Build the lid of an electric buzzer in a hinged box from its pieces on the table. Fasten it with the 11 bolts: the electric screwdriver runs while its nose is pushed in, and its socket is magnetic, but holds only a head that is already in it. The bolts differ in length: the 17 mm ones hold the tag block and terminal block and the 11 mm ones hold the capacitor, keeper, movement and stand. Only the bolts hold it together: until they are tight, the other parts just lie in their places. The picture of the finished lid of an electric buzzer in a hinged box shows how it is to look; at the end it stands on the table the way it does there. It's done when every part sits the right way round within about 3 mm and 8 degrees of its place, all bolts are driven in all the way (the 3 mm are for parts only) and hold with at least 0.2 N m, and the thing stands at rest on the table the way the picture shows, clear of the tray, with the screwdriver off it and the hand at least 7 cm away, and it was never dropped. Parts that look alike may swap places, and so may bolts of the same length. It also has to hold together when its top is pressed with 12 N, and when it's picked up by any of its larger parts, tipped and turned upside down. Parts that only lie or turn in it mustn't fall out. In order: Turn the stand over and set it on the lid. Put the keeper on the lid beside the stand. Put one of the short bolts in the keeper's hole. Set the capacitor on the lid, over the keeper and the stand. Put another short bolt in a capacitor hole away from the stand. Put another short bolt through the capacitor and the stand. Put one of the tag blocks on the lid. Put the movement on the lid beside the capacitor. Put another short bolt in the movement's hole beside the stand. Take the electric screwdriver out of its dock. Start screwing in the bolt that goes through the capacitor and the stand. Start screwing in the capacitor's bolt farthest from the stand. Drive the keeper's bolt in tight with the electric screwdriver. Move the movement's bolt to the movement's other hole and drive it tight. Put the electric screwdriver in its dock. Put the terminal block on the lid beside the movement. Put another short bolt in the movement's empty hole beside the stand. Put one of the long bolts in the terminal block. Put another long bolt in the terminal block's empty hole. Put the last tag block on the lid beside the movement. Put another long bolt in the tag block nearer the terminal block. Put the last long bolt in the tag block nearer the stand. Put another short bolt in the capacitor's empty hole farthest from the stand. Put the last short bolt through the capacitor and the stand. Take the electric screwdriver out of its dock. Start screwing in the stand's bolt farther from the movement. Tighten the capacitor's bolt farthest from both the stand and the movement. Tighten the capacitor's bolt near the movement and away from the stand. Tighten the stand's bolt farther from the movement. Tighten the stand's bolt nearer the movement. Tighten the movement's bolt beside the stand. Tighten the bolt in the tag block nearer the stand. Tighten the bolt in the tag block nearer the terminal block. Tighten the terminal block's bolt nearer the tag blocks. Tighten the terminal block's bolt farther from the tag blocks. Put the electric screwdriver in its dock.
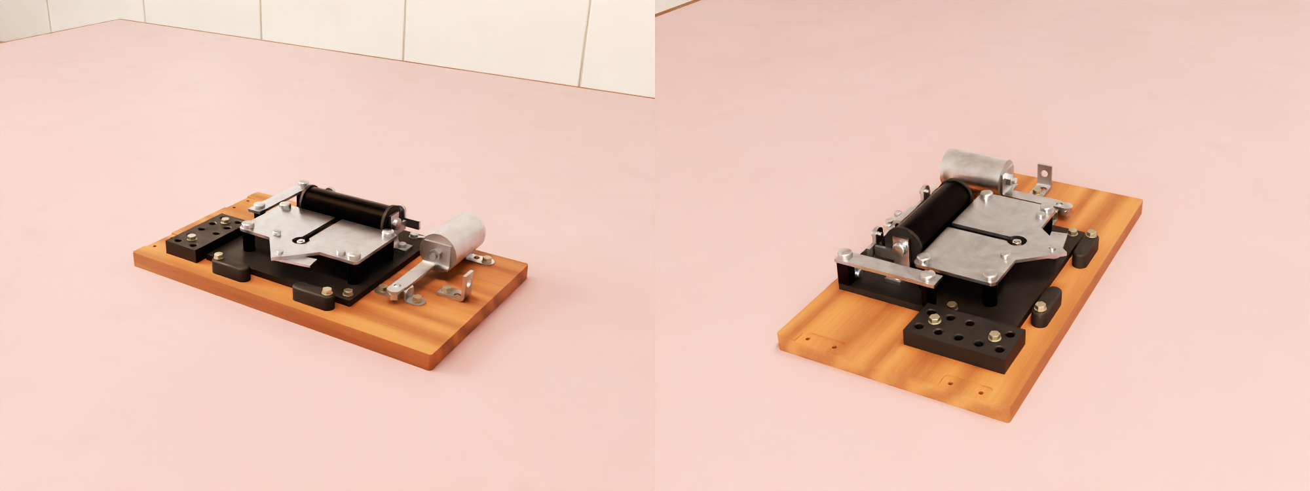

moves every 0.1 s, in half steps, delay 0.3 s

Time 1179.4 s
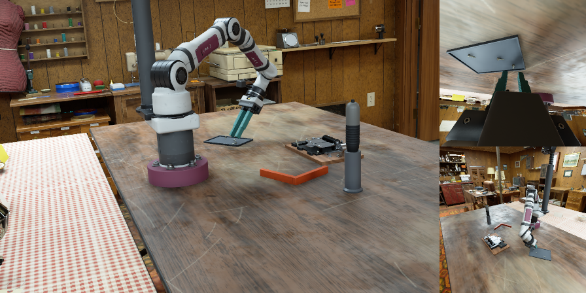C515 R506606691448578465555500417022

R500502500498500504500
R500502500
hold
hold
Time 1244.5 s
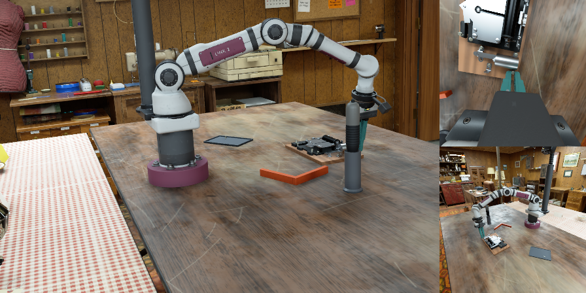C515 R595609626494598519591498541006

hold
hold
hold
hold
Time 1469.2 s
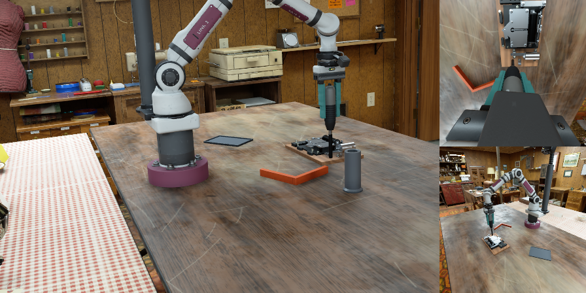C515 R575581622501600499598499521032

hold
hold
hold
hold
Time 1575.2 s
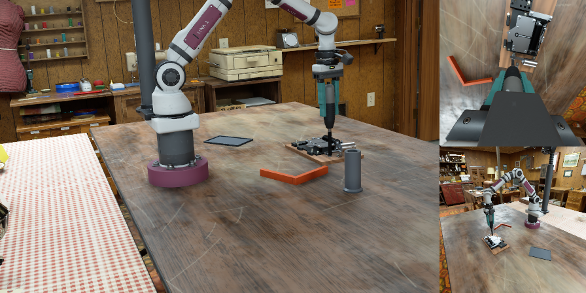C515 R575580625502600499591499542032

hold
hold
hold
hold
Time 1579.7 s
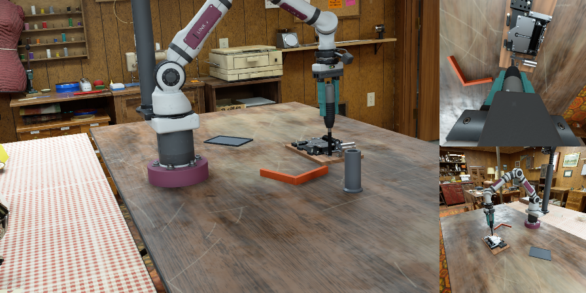C515 R575580625502600499591499541032

hold
hold
R499500498
R499498498
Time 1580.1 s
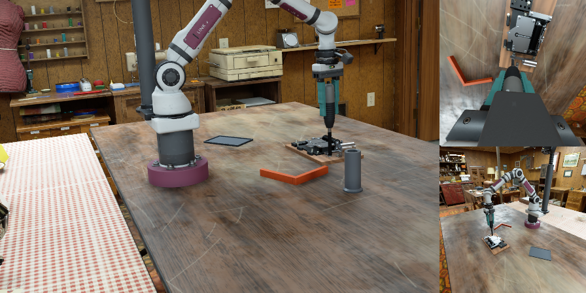C515 R575580625502600499591499541032

hold
R500496500
R500494500
R498490501
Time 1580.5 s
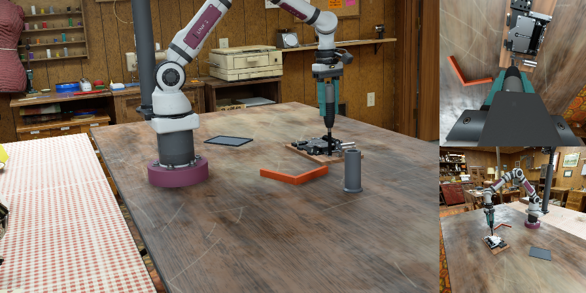C515 R575579625502600499591498542032

R500484503
R499474506
R491472512
R481486524
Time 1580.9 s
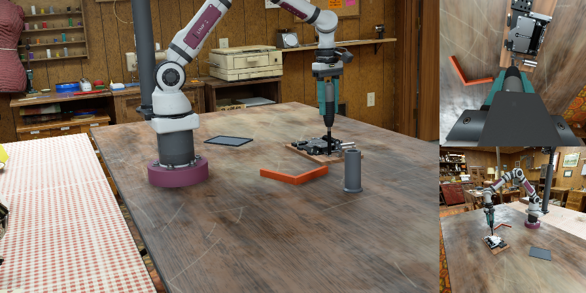C515 R574578625501600499591499541032

R474502529
R481506521
R491504512
R495502504
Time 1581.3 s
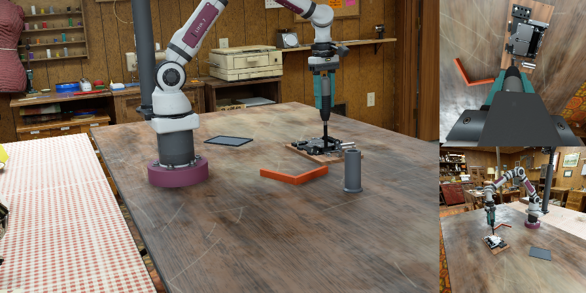C515 R572575629502600499591499541032

hold
hold
hold
hold
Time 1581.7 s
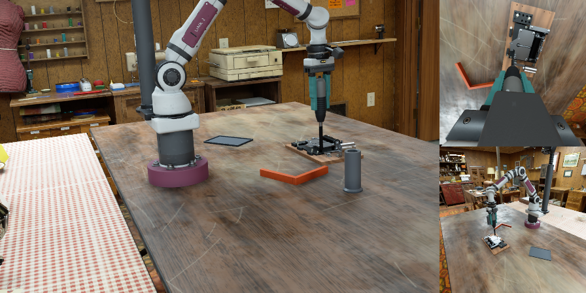C515 R569576631501600499591499541032

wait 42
R503498500
R510498503
R518498504
R522500506
R522502506
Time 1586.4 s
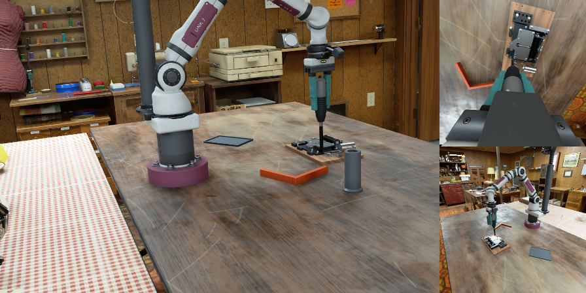C515 R570576631501600499591499542032

R515504504
R511506502
R507506500
R502506499
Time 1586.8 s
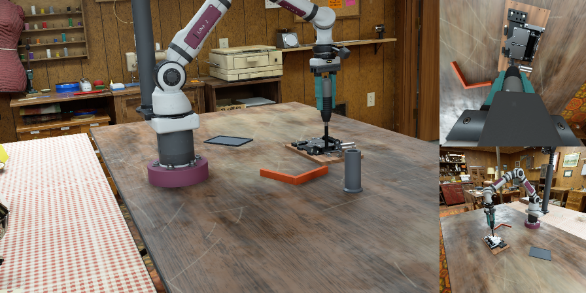C515 R574577632501600499591499542032

R500504500
R501504502
hold
hold
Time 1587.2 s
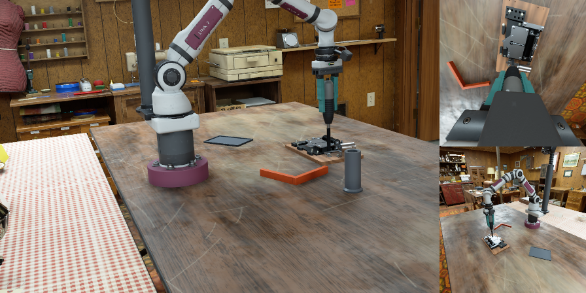C515 R575578632501600499591499542032

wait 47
R500498497
hold
R500498497
R500498497
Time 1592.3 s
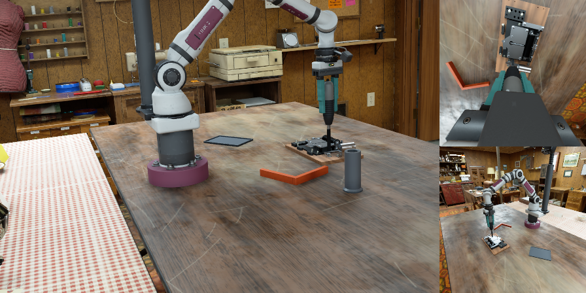C515 R576579632501600499591499542032

R502498496
hold
R502500499
R500500497
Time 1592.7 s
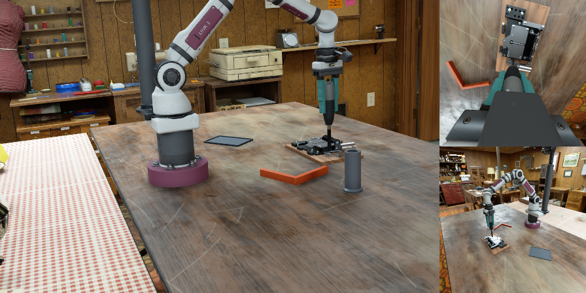C515 R576579632501600499591499542032

hold
R502498499
hold
R502500499
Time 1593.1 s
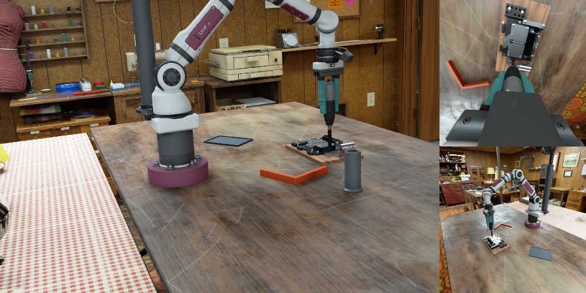C515 R576579631501600499591499541032

hold
hold
hold
hold
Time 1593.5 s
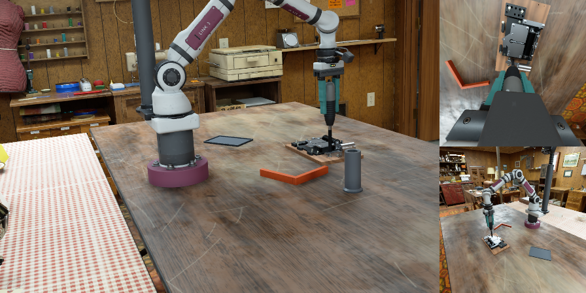C515 R576579631501600499591499542032

hold
hold
hold
hold
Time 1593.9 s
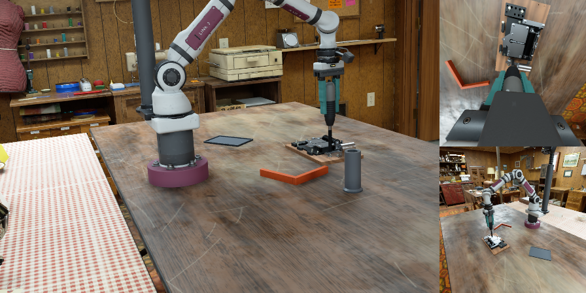C515 R576579631501600500591499542032

hold
hold
hold
hold
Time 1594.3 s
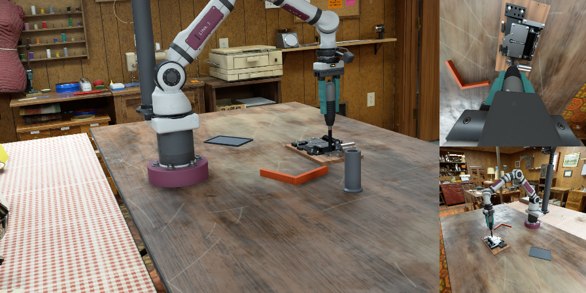C515 R576579631501600500591499542032

hold
hold
hold
hold
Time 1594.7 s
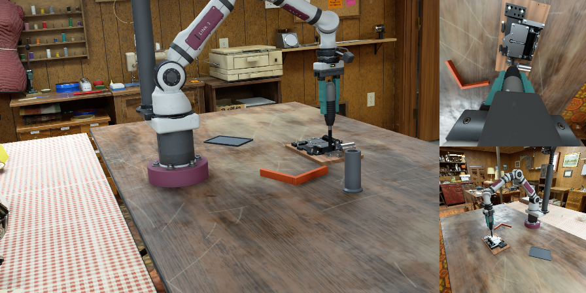C515 R576579631501600499591499542032

hold
hold
hold
hold
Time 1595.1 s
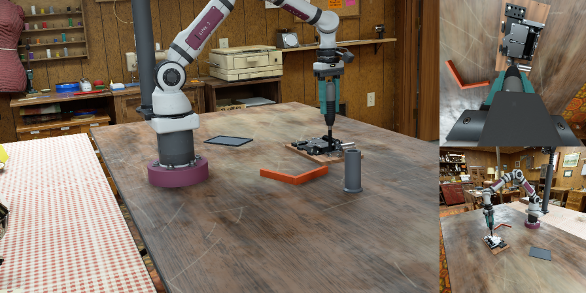C515 R576579631501600500591499542032

hold
hold
hold
hold
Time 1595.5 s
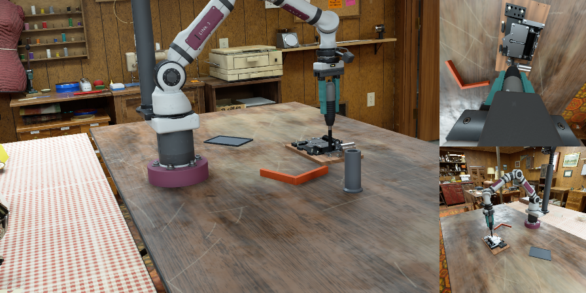C515 R576579631501600499591499542032

hold
hold
hold
hold
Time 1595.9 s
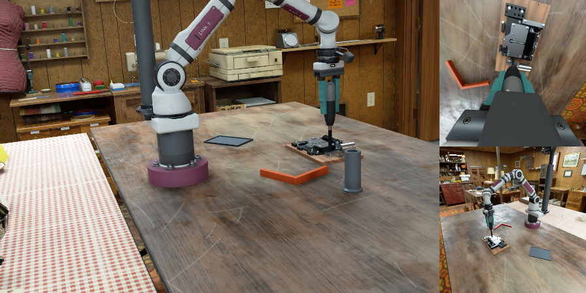C515 R576579631501600499591499542032

hold
hold
hold
hold
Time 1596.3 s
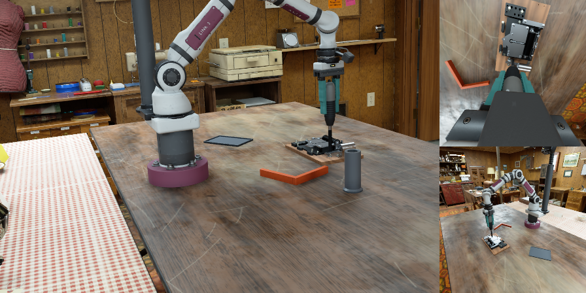C515 R576579631501600499591499542032

hold
hold
hold
hold
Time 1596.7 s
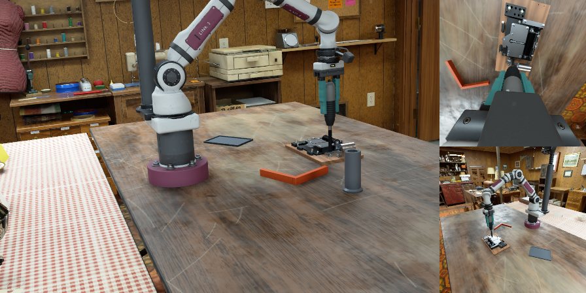C515 R576579631501600500591499542032

hold
hold
hold
hold
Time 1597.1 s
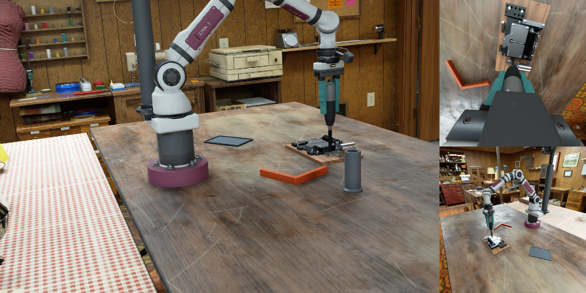C515 R576579631501600500591499541032

hold
hold
hold
hold
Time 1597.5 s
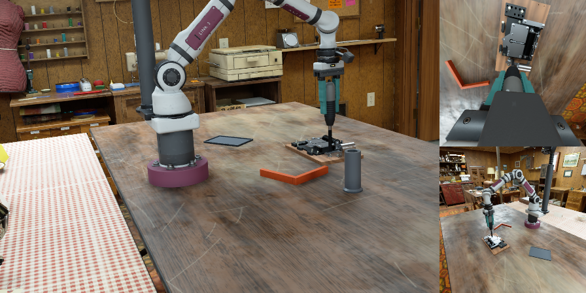C515 R576579631501600499591499542032

hold
hold
hold
hold
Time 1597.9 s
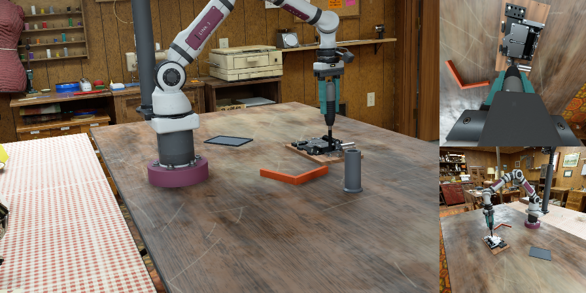C515 R576579631501600499591499542032

hold
hold
R498498501
hold
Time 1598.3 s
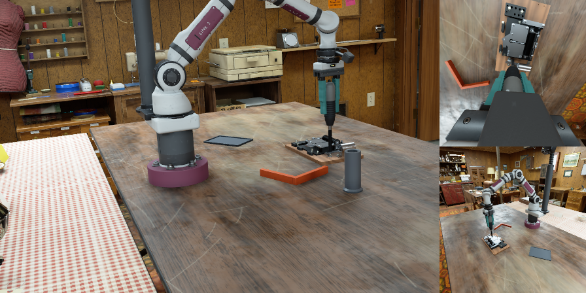C515 R576579631501600500591499542032

R500498503
R498494504
R497490502
R497488500
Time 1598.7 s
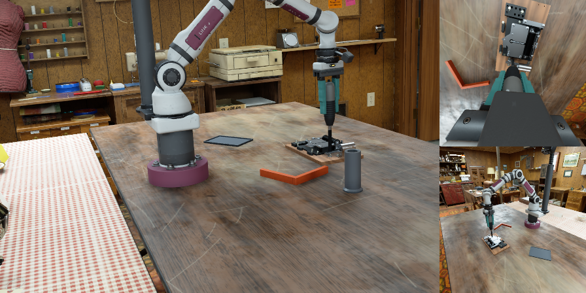C515 R576579631501600499591499542032

R495488496
R491490492
R489494488
R489496485
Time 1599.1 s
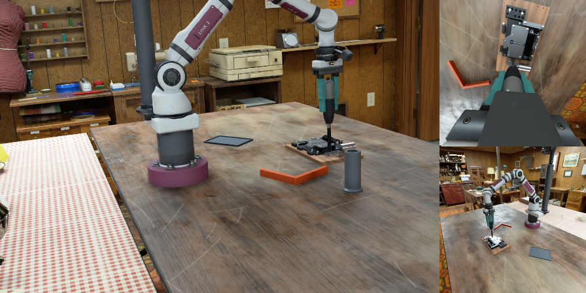C515 R576578631501600499591499542032

R492498486
R495498489
R497500492
R499502496
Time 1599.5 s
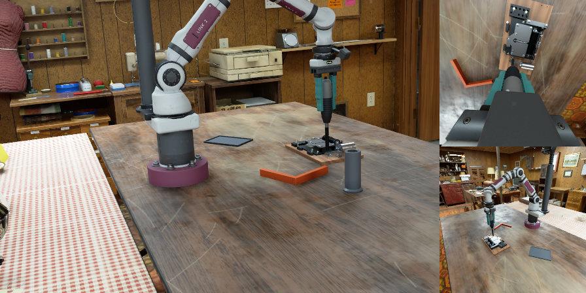C515 R573577629501600499591499542032

R500502497
hold
hold
hold
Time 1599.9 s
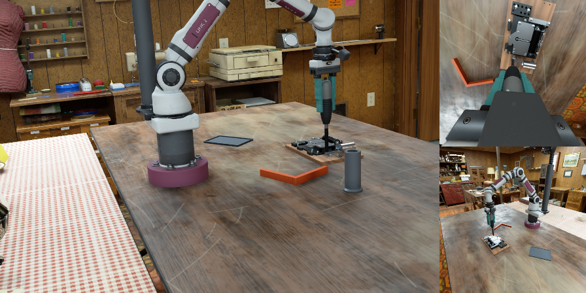C515 R573577627501600499591499542032

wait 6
R500500500
hold
R500502500
R500502500
R500502500
R498502501
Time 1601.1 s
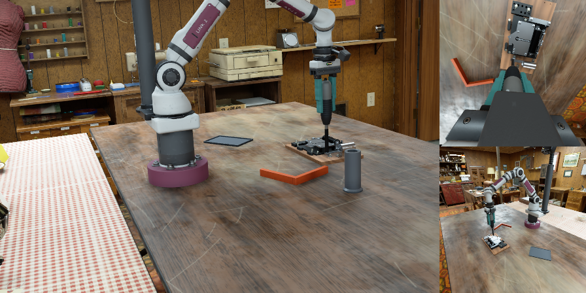C515 R573578627501600499591499542032

hold
R500502500
hold
hold
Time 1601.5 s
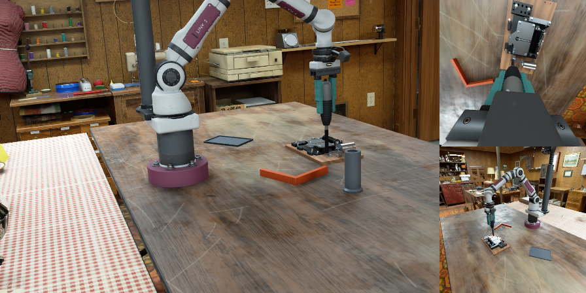C515 R573578627501600499591499541032

hold
hold
hold
hold
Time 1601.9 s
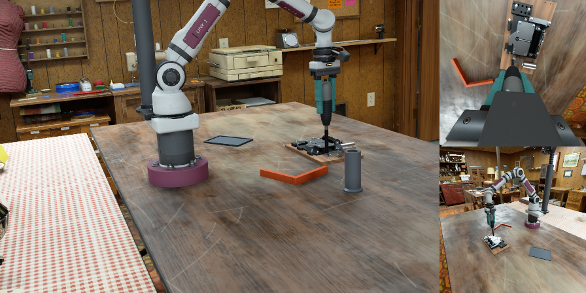C515 R573578627501600499591499542032

hold
hold
hold
hold
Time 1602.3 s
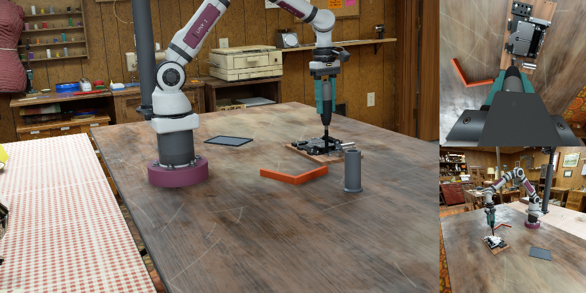C515 R573578627501600499591499542032

hold
hold
hold
hold
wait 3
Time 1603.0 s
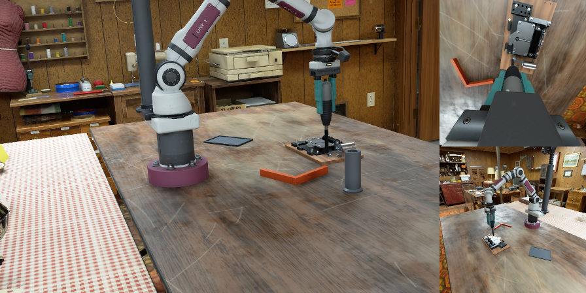C515 R573578627501600499591499542032

hold
hold
hold
hold
